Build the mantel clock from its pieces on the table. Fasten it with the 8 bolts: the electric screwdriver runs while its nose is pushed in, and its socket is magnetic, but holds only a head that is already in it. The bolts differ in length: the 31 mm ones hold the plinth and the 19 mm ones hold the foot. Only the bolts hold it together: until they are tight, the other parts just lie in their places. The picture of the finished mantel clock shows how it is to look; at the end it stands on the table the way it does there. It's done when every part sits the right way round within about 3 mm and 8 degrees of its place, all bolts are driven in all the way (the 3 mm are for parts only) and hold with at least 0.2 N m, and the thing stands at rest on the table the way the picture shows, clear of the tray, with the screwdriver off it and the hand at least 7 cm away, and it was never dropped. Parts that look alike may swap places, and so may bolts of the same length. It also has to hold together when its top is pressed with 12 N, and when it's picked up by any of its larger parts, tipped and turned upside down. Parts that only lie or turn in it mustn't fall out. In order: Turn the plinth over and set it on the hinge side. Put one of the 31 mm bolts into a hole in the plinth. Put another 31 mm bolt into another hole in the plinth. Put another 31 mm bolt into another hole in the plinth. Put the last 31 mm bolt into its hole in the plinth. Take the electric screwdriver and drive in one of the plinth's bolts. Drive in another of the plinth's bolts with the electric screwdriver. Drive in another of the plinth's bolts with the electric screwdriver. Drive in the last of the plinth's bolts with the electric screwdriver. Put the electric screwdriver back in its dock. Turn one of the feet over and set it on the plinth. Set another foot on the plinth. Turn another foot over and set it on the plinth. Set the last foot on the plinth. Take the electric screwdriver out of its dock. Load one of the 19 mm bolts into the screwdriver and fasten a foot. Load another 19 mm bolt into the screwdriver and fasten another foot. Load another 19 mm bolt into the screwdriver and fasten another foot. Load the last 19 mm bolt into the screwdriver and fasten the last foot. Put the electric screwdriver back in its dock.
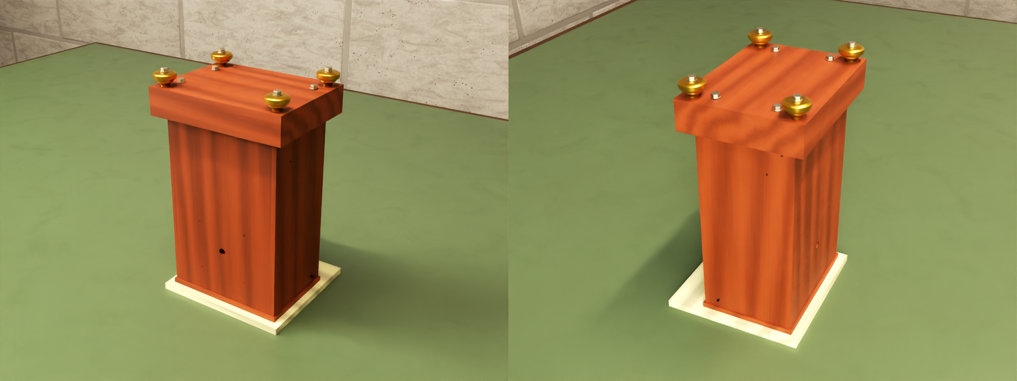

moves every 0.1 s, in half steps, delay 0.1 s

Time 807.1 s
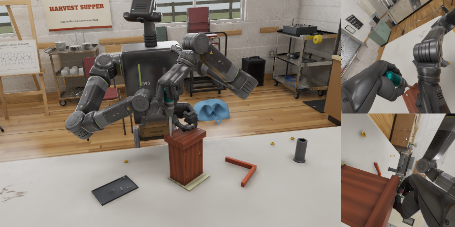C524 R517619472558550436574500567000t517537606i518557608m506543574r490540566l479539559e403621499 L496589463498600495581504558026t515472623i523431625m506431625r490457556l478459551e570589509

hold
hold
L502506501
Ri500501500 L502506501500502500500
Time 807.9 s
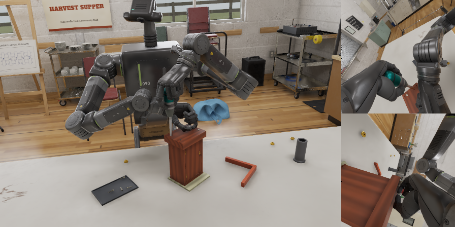C524 R517619472558550436574500567000t517538606i518557608m506543574r490540566l479539559e403621499 L496589463498600495582505557026t516472623i523431625m506431625r490457556l478459551e570590509

hold
Ri500500501
R499512502
L501506503
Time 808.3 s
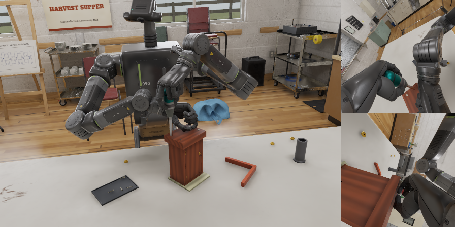C524 R517619472558550436574500567000t517538606i518557608m506543574r490540566l479539559e403621499 L496589463498600495582505557026t515472623i523431625m506431625r490457556l478459551e570590509

R501514503t502499501 L502506501501502498500t502473490
hold
hold
R499512502
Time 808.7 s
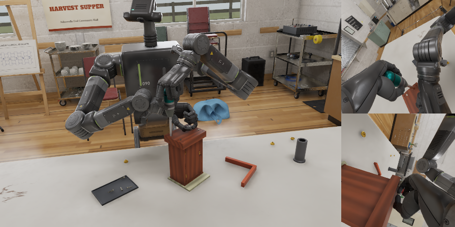C524 R517619472558550436574500567000t517538606i518557608m506543574r490540566l479539559e403621499 L496589463498600495582504557026t516472623i523431625m506431625r490457556l478459551e570590509

Ri500500501
hold
hold
L499506502
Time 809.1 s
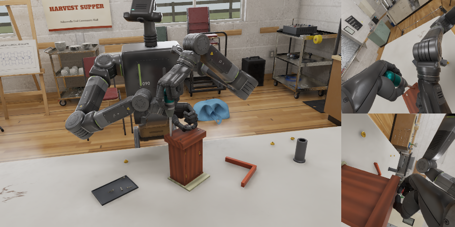C524 R517619472558550436574500567000t517537606i518557608m506543574r490540566l479539559e403621499 L496589463498600495582504557026t516472623i523431625m506431625r490457556l478459551e570590509

hold
hold
Rt501500500 L499506502502502501500t498473490
L499506502t491474490m501512495
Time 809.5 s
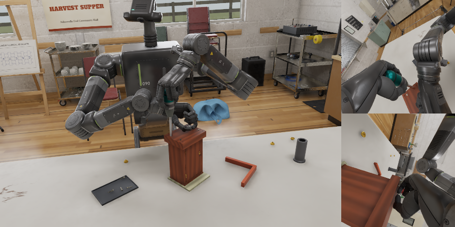C524 R517619472558550436574500567000t517537606i519557608m506543574r490540566l479539559e403621499 L496589463498600495582504557024t524471623i523431625m505433624r490457556l478459551e570590509

L500496500500500500500
Lt489475490
Lt493475491
Lm500516494
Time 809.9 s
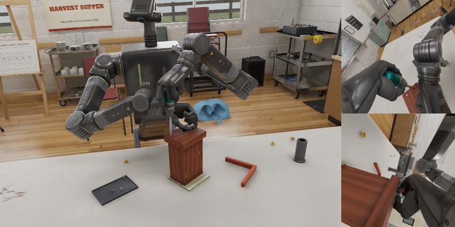C524 R517619472558550436574500567000t517537606i519557608m506543574r490540566l479539559e403621499 L496589463498600495582505557026t518472623i524432625m506430625r490457556l478459551e570590509

L500500500498500499500i498511497
hold
hold
hold
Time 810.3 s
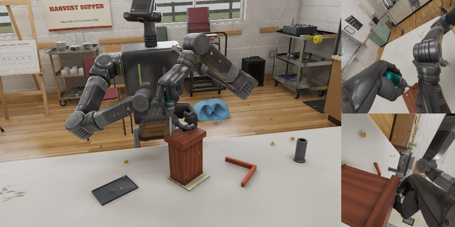C524 R517619472558550436574500567000t517537606i519557608m506543574r490540566l479539559e402621499 L496589463498600495582504557026t517472623i524432625m506430625r490457556l478459551e570590509

Lt496474490
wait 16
Lt496474490
hold
hold
hold
hold
hold
hold
hold
hold
hold
Lt495474490
hold
hold
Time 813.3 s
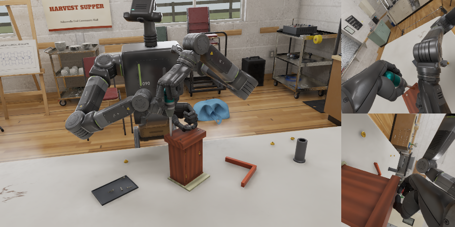C524 R517619472558550436574500567000t517537606i519557608m506543574r490540566l479539559e403621499 L496589463498600495582504557026t516472623i524432625m506430625r490457556l478459551e570590509

hold
hold
hold
hold
hold
hold
hold
hold
hold
Ri499500501
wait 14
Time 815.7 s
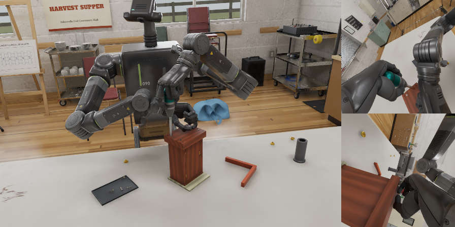C524 R517619472558550436574500567000t517537606i518557608m506543574r490540566l479539559e403621499 L496589463498600495582504557026t516472623i524432625m506430625r490457556l478459551e570590509

hold
hold
hold
hold
Lt496474490
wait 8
Rt502501501
hold
hold
hold
L502500501
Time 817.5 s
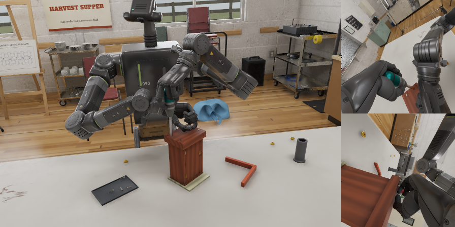C524 R517619472558550436574500567000t517538606i518557608m506543574r490540566l479539559e402621499 L496589463498600495582504557026t516472623i524432625m506430625r490457556l478459551e570590509

hold
Rt502500500
hold
hold
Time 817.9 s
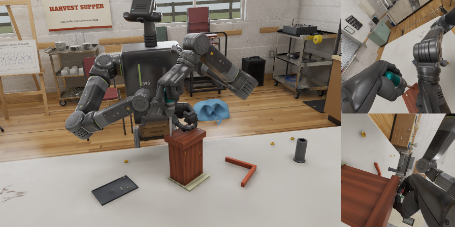C524 R517619472558550436574500567000t517538606i518557608m506543574r490540566l479539559e402621499 L496589463498600495582504557026t516472623i524432625m506430625r490457556l478459551e570590509

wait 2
Rt501500500i500501500
Ri500500499
hold
Rt501499500
L500492500
Ri500499501 L500480500
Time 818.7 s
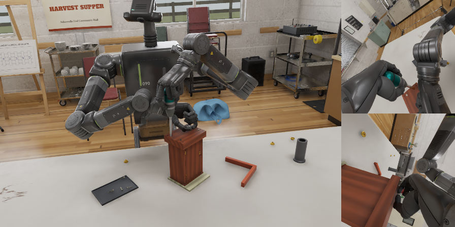C524 R517619472558550436574500567000t517538605i518557607m506543574r490540566l479539559e403621499 L496589463498600495582504557026t516472623i524432625m506430625r490457556l478459551e570590509

L504458502
R498510504 L512436504498498499500
R499506502 L537440510500496500500t501474491
R499502502 L569452515500496500500t503474491i499509497
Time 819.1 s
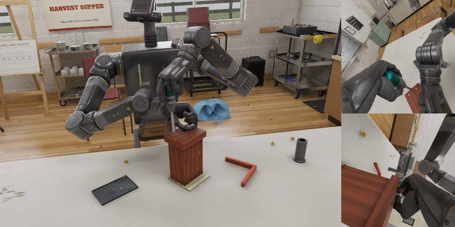C524 R517619472558550436574500567000t518537605i518557608m506543574r490540566l479539559e403621499 L498580463498600495582504558026t511472623i523433625m506429625r490457556l478459551e570583508

R499484502501500503500 L594470519498494499500t504474491
R494466504504502502500t501500501 L605484522500492500500
R475458510507504504500t500500501 L606492525500490500500t505474491
R450468515512506506500 L604496524500490500500
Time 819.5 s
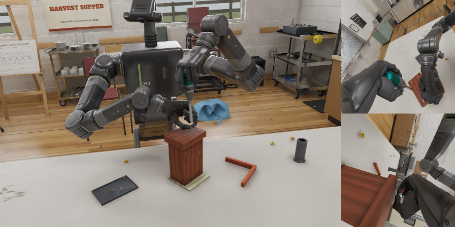C524 R516616472557552436574500567000t518537606i518557609m506543574r490540566l479539559e403619497 L516575466498600495579505561026t511472623i524434625m507429625r490457556l478459551e580583514

R427488519518510509500t499500500i500500499 L603500523500490500500
R413508521524514510500t499499500i500501499 L601506522503490499500
R408524522529516513500 L604510522503490499500i498510497
R409532521531518514500t500498500i500502500 L604510520501490498500t504474490
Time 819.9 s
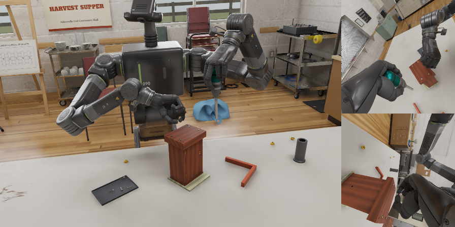C524 R502613475549563440579496561000t518537606i519557608m506543574r490540566l479539559e392616499 L539576471498600495574505567026t513472623i524433625m507429625r490457556l478459551e593586527

R411540520534520517500t500497500i499503500 L606512521501490498500
R416542520536520518500t500498500 L604514522500492500500
R418548521536522518500t500495501i499505500 L604518522500494500500
R420550520537522516500t500498500i500502500 L602518521t503474491
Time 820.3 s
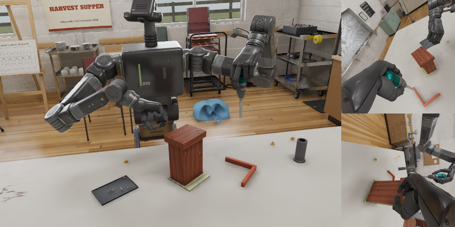C524 R482622480533581452588493548002t518534606i518560608m506543574r490540566l479539559e378614506 L562579475499600495569504572026t515472623i524433625m507430625r490457556l478459551e602588541

R418554519538520517500t500494500i499506500 L602520521501498498500
R420556520537520516500t500498499i500502500 L603522519
R425560520534520517500t500494501i499506500 L603524519
R427564519532518516500t500496500 L602526521
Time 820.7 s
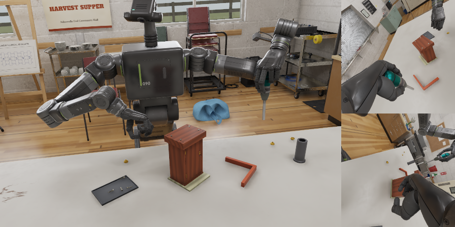C524 R465634485516595473595493531010t517529606i518565608m506543574r490540566l479539559e367612515 L585585479499600495568504574026t516472623i524433625m507430625r490457556l478459551e608589553

R431568521528516515500 L601528522e511492539
R437572522527514514500 L599530521
R451570522521512511500 L596536520
R465566520514510507500 L590542517
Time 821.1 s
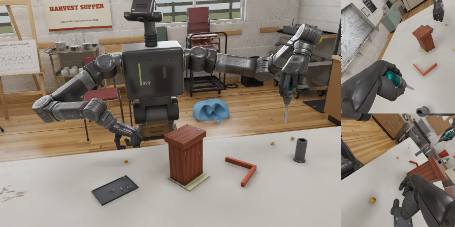C524 R450649490503600493598498518015t518526606i517569608m506543574r490540566l479539559e359611524 L608591483499600495568504574026t516472624i524433625m507430625r490457556l478459551e610588561

R480554517509506505500 L581548517
R489540512 L567550514
R495524509 L542546510
R497514505 L518540505
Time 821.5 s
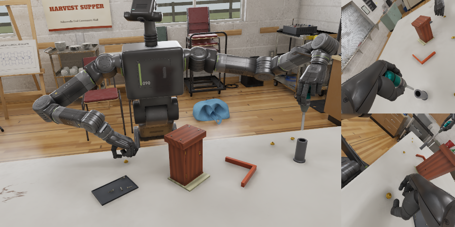C524 R445661494499600501599501513016t518525606i517569608m506543574r490540566l479539559e357612529 L626602487499600495568504574026t516472624i524433625m507430625r490457556l478459551e610588563

L504524502
L497512501
hold
hold
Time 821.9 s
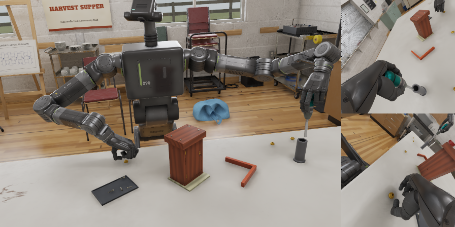C524 R445663495499600501599501513016t518525606i517569608m506543574r490540566l479539559e357613529 L628609487500600496568503574026t516472624i524433625m507430625r490457556l478459551e610590565

hold
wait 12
Lm499517493
L497498501502500501500
L497504501503500504500
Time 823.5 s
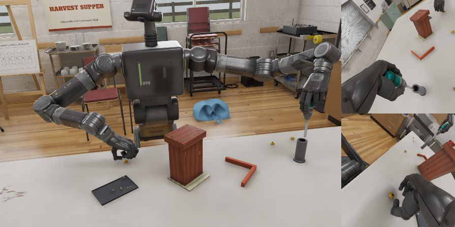C524 R445663495499600501599501513016t518525606i517569608m506543574r490540566l479539559e357613529 L628610487499600496568503574025t516472624i524433625m506430625r490457556l478459551e610590564

L496516500502500505500
L496530500502500505500
L496542500503500504500
L497548501
